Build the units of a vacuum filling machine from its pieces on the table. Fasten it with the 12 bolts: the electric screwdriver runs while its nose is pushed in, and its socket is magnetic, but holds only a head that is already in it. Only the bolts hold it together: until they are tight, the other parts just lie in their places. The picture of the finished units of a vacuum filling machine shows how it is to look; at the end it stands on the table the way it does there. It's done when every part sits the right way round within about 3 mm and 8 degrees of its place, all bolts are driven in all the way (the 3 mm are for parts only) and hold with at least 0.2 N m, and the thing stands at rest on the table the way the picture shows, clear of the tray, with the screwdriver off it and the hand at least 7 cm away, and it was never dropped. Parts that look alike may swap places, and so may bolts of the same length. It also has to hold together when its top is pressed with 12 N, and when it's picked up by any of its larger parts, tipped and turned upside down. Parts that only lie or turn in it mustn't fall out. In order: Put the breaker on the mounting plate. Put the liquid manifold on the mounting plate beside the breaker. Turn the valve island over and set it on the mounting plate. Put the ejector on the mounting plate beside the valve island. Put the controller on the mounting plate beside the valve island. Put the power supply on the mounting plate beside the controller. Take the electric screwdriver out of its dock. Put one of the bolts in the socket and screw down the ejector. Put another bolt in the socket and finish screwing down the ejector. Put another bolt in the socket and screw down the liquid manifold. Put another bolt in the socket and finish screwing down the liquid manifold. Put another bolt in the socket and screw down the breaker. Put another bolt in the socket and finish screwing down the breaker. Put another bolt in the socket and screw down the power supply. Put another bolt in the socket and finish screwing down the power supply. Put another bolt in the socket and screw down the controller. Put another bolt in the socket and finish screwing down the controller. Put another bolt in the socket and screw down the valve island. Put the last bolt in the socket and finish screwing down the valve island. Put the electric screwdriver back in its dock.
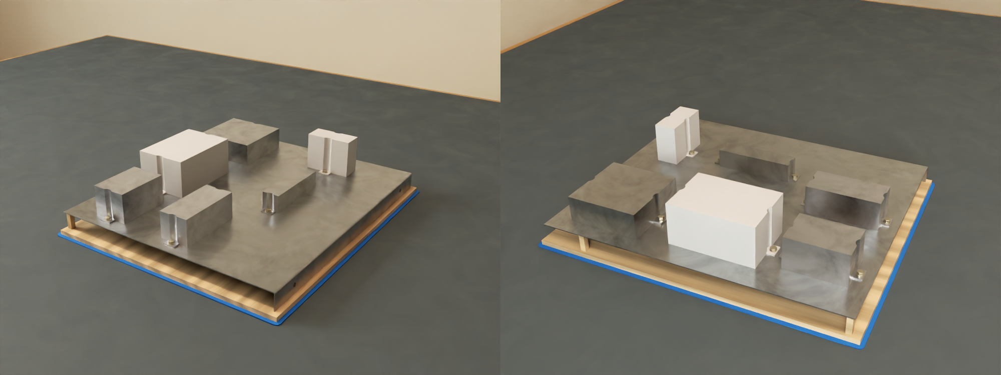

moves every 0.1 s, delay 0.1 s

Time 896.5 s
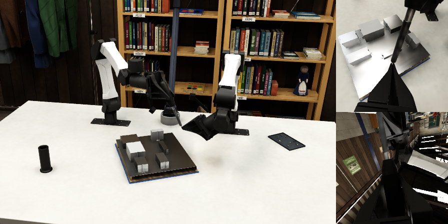C524 R508638588580493440560496580033 L519669582427565519534511594001

R500499499506511496500 L496492502498493507500
R500499500506511496500 L497491502498494507500
R500499500505511496500 L496492502497494506500
R499499500505511496500 L496492502497495506500
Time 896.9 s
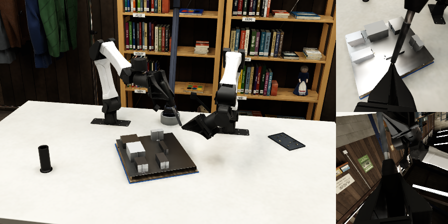C524 R508638588569494428571488569033 L518669582424564510525516595001

R500500500506511496500 L496492502497494507500
R500500500506511496500 L496493502497494507500
R500500500506511496500 L497493501497494506500
R500497499504509495500 L498494500497496505500
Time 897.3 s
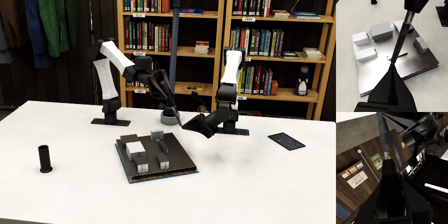C524 R507638587558497418580480557033 L518669583421562500516521596001

R500491499500506494500 L500499499498497502500
R500487499498502494500 L502503498499498499500
R501486499 L502504498
R502486500497500495500 L502504498
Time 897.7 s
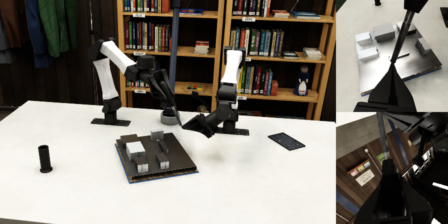C524 R507638587553498415582477552033 L519670582421561497514522596000

hold
hold
hold
L501503498500499499500
hold
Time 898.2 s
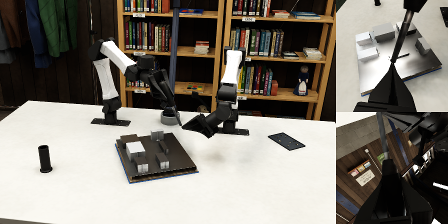C524 R507638587553498415582476552033 L519670582421561497514522596000

R501485499
hold
hold
hold
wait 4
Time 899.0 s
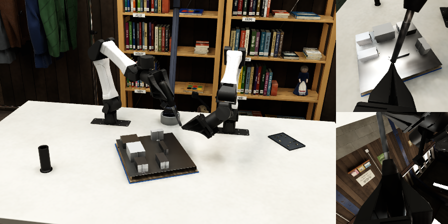C524 R507639587553498415582476552033 L519670582421561497514523596000

hold
hold
hold
hold
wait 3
